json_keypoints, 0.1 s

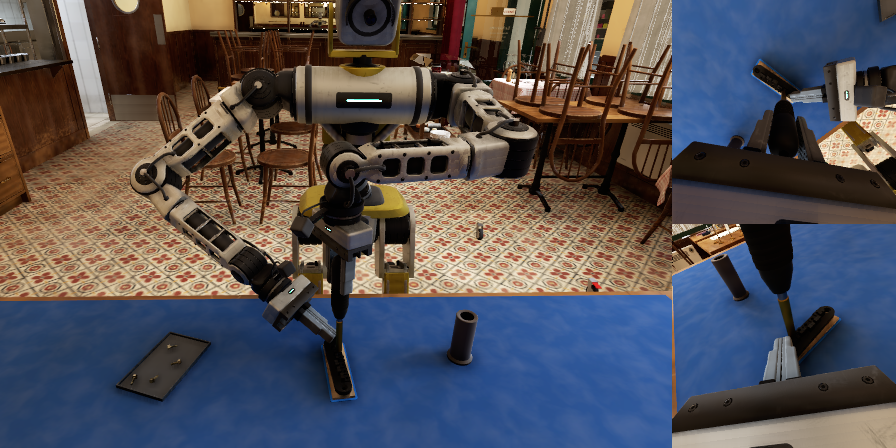R 393 -77 44, 45 76 -46, 86 -51 0, 0. L 419 -61 182, 0 0 -100, -86 -50 0, 31. Base. Camera 1024 -98 588, -90 4 -44, 4 100 2
{"right": {"points": [339.1, -168.9, 99.4, 384.1, -72.0, 43.8, 401.3, -82.1, 43.7]}, "left": {"points": [418.9, -60.8, 302.1, 396.9, -74.1, 182.1, 441.3, -48.3, 182.1]}, "base": [0.0, 0.0, 0.000]}

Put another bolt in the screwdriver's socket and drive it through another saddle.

{"right": {"points": [338.7, -168.8, 98.6, 381.7, -70.8, 42.8, 403.0, -83.3, 42.7]}, "left": {"points": [419.1, -60.7, 297.2, 410.5, -66.2, 177.2, 427.8, -56.2, 177.1]}, "base": [-0.1, 0.0, 0.000]}
